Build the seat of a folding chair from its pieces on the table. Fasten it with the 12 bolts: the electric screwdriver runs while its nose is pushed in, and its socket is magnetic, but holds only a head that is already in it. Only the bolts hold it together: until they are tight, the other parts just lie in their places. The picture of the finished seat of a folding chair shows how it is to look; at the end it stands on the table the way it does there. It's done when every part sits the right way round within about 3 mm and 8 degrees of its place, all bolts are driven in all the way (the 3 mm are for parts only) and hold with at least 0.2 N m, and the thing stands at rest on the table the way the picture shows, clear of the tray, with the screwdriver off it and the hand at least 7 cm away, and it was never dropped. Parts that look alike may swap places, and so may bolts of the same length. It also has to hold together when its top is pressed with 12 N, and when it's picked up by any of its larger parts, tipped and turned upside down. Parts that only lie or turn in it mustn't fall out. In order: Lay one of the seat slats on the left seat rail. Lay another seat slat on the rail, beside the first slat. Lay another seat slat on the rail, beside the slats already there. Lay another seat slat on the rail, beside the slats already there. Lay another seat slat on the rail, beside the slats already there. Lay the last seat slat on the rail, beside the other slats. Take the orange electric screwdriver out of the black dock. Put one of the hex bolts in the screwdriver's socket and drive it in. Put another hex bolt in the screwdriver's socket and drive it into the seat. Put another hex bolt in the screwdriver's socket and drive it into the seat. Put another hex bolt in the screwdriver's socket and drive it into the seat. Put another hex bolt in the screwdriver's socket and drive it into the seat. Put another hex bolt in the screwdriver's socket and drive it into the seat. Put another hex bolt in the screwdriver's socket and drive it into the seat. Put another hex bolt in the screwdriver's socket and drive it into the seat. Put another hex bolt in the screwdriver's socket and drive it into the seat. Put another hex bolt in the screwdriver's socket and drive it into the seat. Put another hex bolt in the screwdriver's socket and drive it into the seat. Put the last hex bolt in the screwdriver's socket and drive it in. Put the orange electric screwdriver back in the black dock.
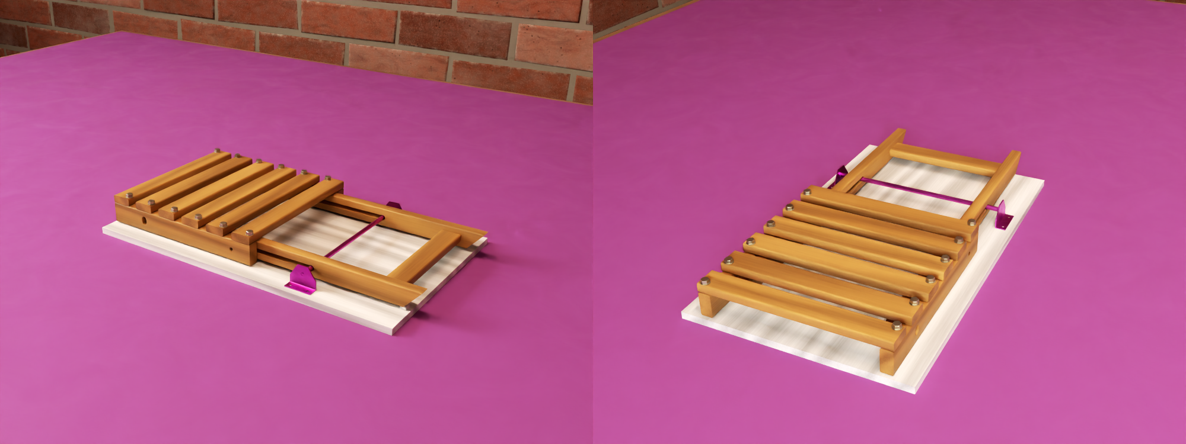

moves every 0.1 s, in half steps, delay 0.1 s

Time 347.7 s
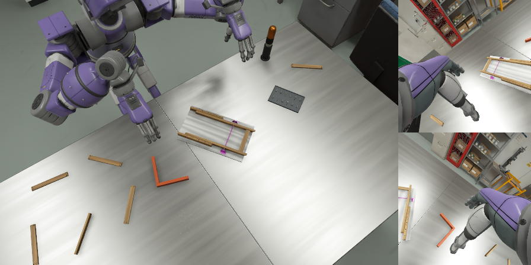C563 R452700358500600499556499417096t515488623i521606624m504606625r487607622e374690368 L529702440500600500444500583096t515512623i521394624m504394625r487393622e521712506

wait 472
R500502500
L500502500
Le496496509
hold
Re491488502 L500500500e493488517
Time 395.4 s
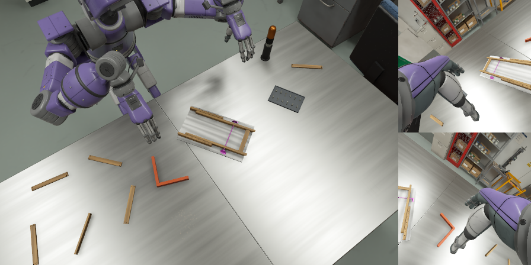C563 R452700358500600499556499417096t515488623i521606624m504606625r487607622e373689369 L529702440500600500444500583096t515512623i521394624m504394625r487393622e521711507

Le492486521
R500500500 Le491480525
Re489486502 L500504500e492482523
Re489484502 Le490482522
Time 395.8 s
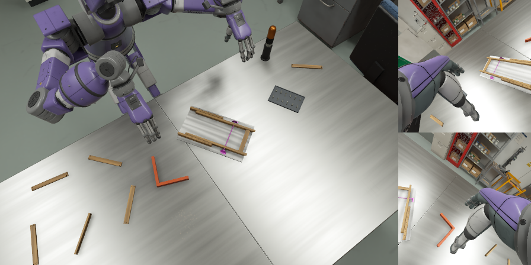C563 R452700359500600499556499417096t515488623i521606624m504606625r487607622e372687369 L529702440500600500445500583096t515512623i521394624m504394625r487393622e519708511

Re489480504 Le487478524
R500502500e487478504 Le487476526
Re487478506 Le487474526
Re489478506 Le485474524
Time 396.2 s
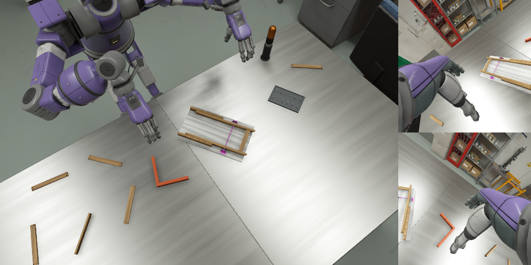C563 R452700358501600499556499417096t515488623i521606624m504606625r487607622e369682370 L529702440500600500444500583096t515512623i521394624m504394625r487393622e517703516

Re488474508 Le485472524
Re488476508 Le486474522
Re488474508 Le486474520
Re490476508 Le486476518
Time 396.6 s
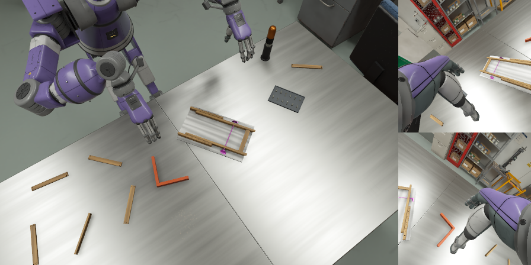C563 R452700359500600499556499417096t515488623i521606624m504606625r487607622e367677371 L529702440500600500444500583096t515512623i521394624m504394625r487393622e514698521

R500500500e490478508 L500500500e487476516
Re492478509 L500498500e487478514
Le490480510
R500500500
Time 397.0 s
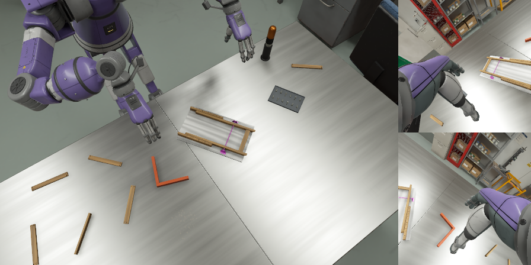C563 R452700359500600499556499417096t515488623i521606624m504606625r487607622e365672373 L529702440500600500445500583096t515512623i521394624m504394625r487393622e511693524

R500498500e497488506 L500498500e493488507
hold
hold
hold
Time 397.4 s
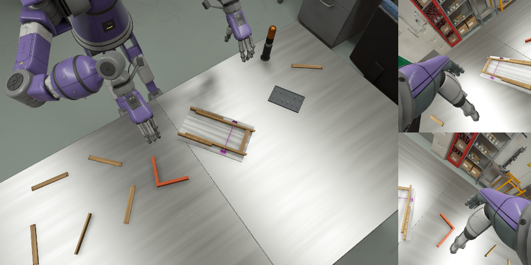C563 R452700358500600499556499417096t515488623i521606624m504606625r487607622e365671374 L529702440500600500444500583096t515512623i521394624m504394625r487393622e510692525

hold
hold
hold
hold
hold
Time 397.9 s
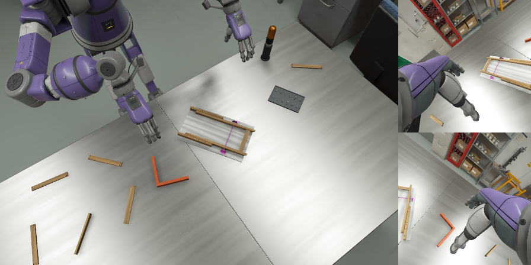C563 R452700359500600499556499417096t515488623i521606624m504606625r487607622e365671374 L529702440500600500444500583096t515512623i521394624m504394625r487393622e511692525

Lm500503500
Li498500500m500520498r500513502
Li496500500m500547483r501546492
Li495500500m502555459r502561468
Lm503538455r502548450
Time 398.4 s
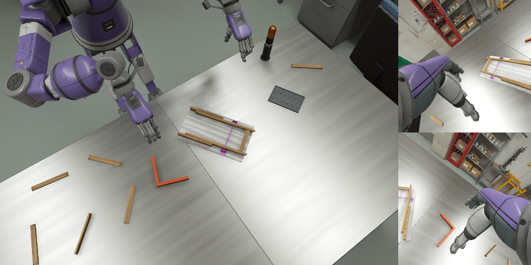C563 R452700359500600499556499417096t515488623i521606624m504606625r487607622e365671374 L529702440500600500444500583075t515512623i517395624m505450596r488451601e511692525

L500500500i498500500m502514468r502520459
Lr501504479
Lr501501493
Lr500500495
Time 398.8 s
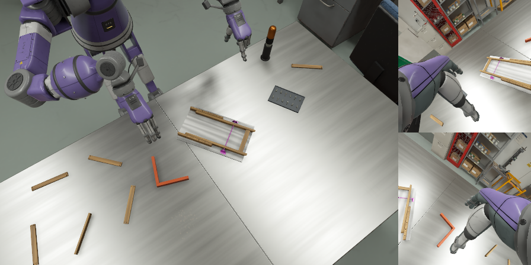C563 R452700359500600499556499417096t515488623i521606624m504606625r487607622e365671374 L529702440500600500444500583072t515512623i515395624m506456575r490461570e511692525

Lr500499496
Ri499500500m500493500r500499500
Ri497500500m500467494r500480501
Ri495500500m501445473r501448487
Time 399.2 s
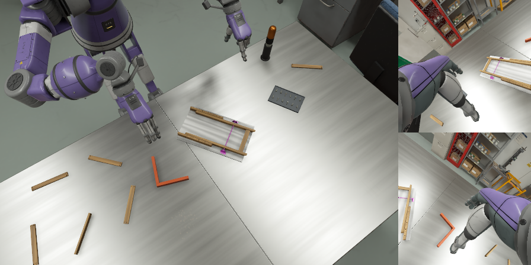C563 R452700359500600499556499417096t515488623i520606624m504593625r487601622e365671374 L529702440500600500444500583072t515512623i515394624m506456574r490460566e511692525

Ri495500500m502450457r502438457
Rm502474461r502460447
Rm501492479r502487462
Rr501498488
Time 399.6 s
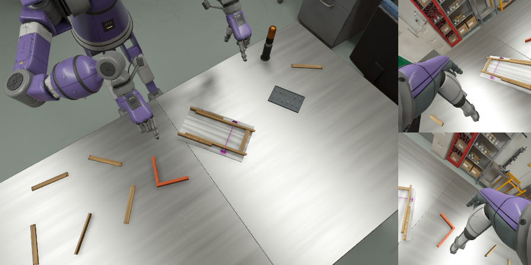C563 R452700359500600499556499417072t515488623i515605624m506544579r490540571e365671374 L529702440500600500444500583072t515512623i515394624m506456574r490460566e511692525

Rm500499495r500500495
Rm500500496
Rt500504501i500491502 Lt500496501i500503501
Rt500509502i500485502 Lt500491502i500509502
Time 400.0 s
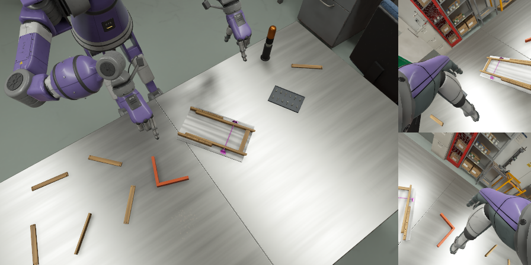C563 R452700359500600499556499417070t515489623i515603624m506543575r490540566e365671374 L529702440500600500444500583071t515511623i515395624m506456574r490460566e511692525

Rt500511501i500484497 Lt500489501i500511501
Rt500512500i500489492 Lt500488500i500512499
Rt500510496i500490485 Lt500490496i500511493
Rt500510490i501490486 Lt500490490i500512485
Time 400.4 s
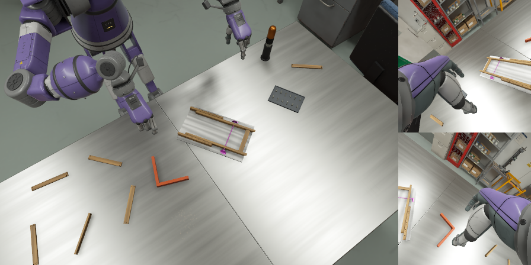C563 R452700359500600499556499417042t515506623i515581613m506543574r490540566e365671374 L529702440500600500444500583044t515494623i516414621m506456574r490460566e511692525

Rt500512483i501490491 Lt500488483i500511484
Rt501510486i502490497 Lt501491486i501510490
Rt501511491i501494499 Lt501489491i502510496
Rt501510497i501495500 Lt501490497i501506499
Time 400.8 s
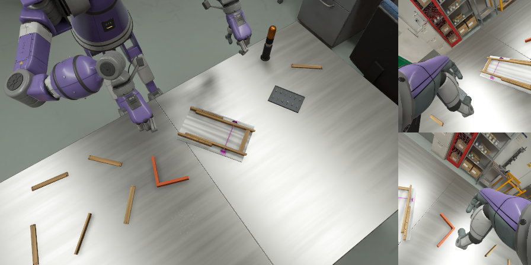C563 R452700359500600499556499417024t516518607i517570608m506543574r490540566e365671374 L529702440500600500444500583026t517483607i517427608m506456574r490460566e511692525

Rt500502499i501496499m500500499 Lt500497499i501505499m500500499r500500499
Rt500506498i501490496m500500497r500500497 Lt500493498i501509497m500500497r500500497
Rt501512496i503485493m500500497 Lt501487496i503515494m500500497
Rt502517494i503486493m500500497r500500497 Lt502483494i503516492m500500497r500500497
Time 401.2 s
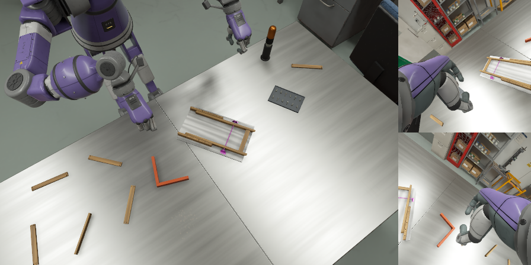C563 R452700359500600499556499417005t517530604i520557602m506543571r490540563e365671374 L529702440500600500444500583005t517469604i519441603m506456571r490460563e511692525

Rt500498502i498508504m500500502r500500502 Lt500504502i498494503m500501500r500500499
Rm500500503 Lt499509504i497488506m500500502r500500503
Lt499510504
Lm500500502
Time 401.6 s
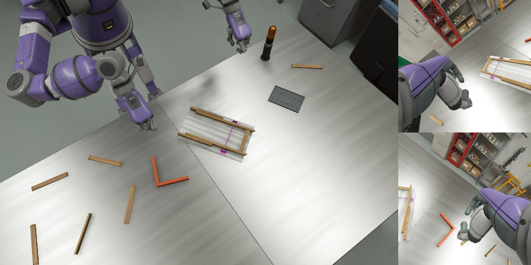C563 R452700359500600499556499417014t517527606i517567608m506543574r490540566e365671374 L529702440500600500444500583014t517474606i517433607m506456573r490460565e511692525

Lm500500502
Ri500501500
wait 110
R500500500504502499500
R498502502509504498500
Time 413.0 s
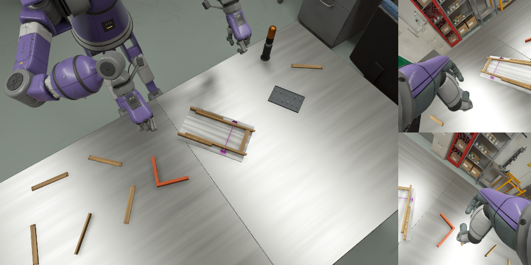C563 R452700359501600501555500417016t517526607i517569608m506543574r490540566e365671374 L529702440500600500444500583016t517475607i517432608m506457574r490460566e511692525

R497504504520508494500
R495508507532512492500
R494510511545518488500
R493512515554522486500
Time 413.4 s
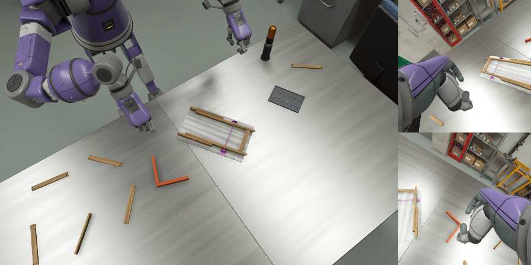C563 R452702361509596525547518414016t517526607i517569608m506543574r490540566e363673374 L529702440500600500444500583016t517475607i517432608m506457574r490460566e511692525

R491510515558526483500
R488506512558528483500
R486500512559530481500
R489496514557530480500
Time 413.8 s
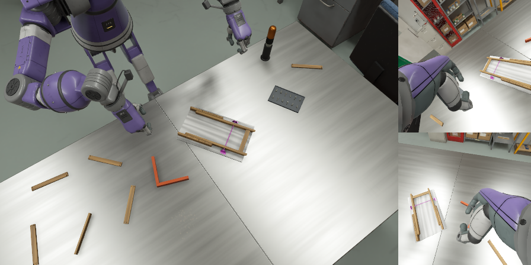C563 R450702365530576558535548419016t517526607i517569608m506543574r490540566e358679375 L529702440500600500444500583016t517475607i517432608m506457574r490460566e511692525

R490494512558532483500
R492492511558534485500
R491492506558534485500
R491492506558534485500
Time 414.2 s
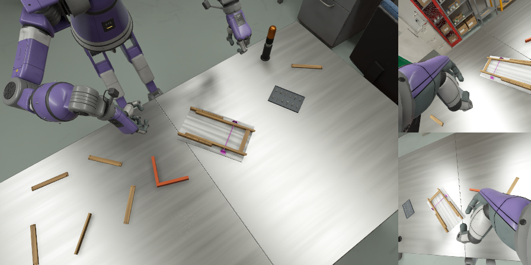C563 R449699368550548572526571434016t517525607i517569608m506543574r490540566e352684377 L529702440500600500444500583016t517475607i517432608m506457574r490460566e511692525

R489490506558534485500
R489490504558534485500
R490492500558534486500
R490492498558532486500
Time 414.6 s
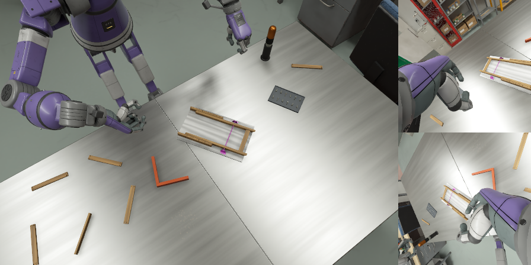C563 R448696369571512569522590462016t517525607i517569608m506543574r490540566e345691380 L529702440500600500444500583016t517475607i517432608m506457574r490460566e511692525

R489492496559532489500
R489494492559532489500
R490494490559532489500
R490494490559532489500
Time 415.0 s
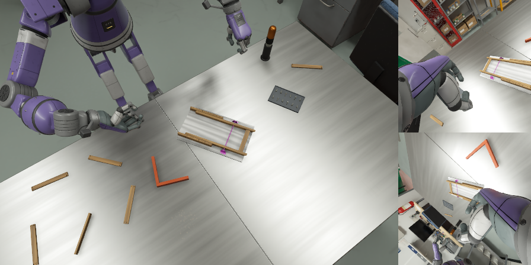C563 R446693367585479549525597497016t517525607i517569608m506543574r490540566e338696385 L529702440500600500444500583016t517475607i517432608m506457574r490460566e511692525

R488496490559530491500
R488498488559530491500
R488500486559530491500
R487502481561530489500
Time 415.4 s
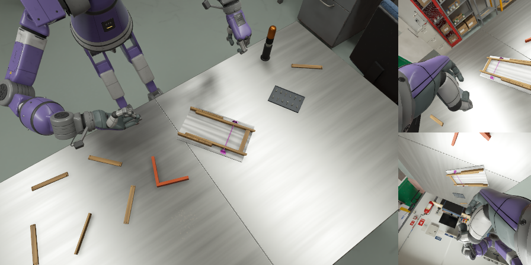C563 R444692362590458511537586535016t517525607i517569608m506543574r490540566e331701390 L529702440500600500444500583016t517475607i517432608m506457574r490460566e511692525

R487504481559528489500
R488508479559528491500
R488510479561528491500
R490514480561528489500
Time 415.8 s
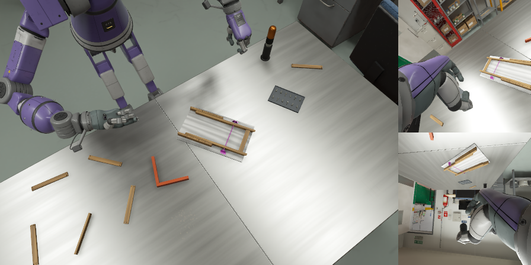C563 R441693357586454478550566556016t517525607i517569608m506543574r490540566e325704395 L529702440500600500444500583016t517475607i517432608m506457574r490460566e511692525

R490518480561528489500
R491520482561528489500
R489522482561528489500
R488524479561526489500
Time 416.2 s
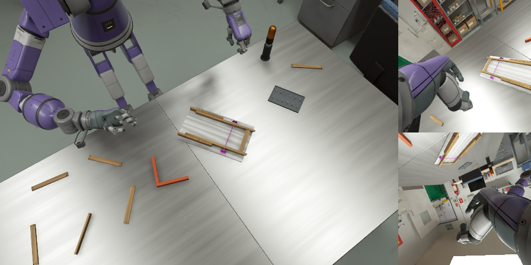C563 R439697351574465443567534566016t517525607i517569608m506543574r490540566e322706399 L529702440500600500444500583016t517475607i517432608m506457574r490460566e511692525

R486526479561526487500
R485526481559528487500
R485530483559528487500
R485536485559528487500
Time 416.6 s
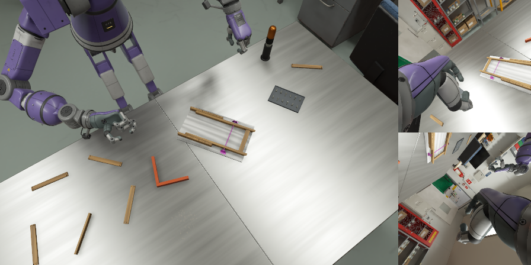C563 R435704346558490419581498559016t517525607i517569608m506543574r490540566e320707402 L529702440500600500444500583016t517475607i517432608m506457574r490460566e511692525

R485540485559528487500
R485542485560528485500
R483542484558530485500
R482544488558532483500
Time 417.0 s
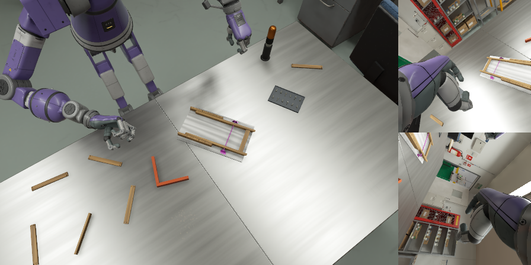C563 R431713343541521411589468534016t517525607i517569608m506543574r490540566e320710404 L529702440500600500444500583016t517475607i517432608m506457574r490460566e511692525

R481546492556532482500e515534527
R481548494556532482500
R479550494554534482500
R478550498554534482500
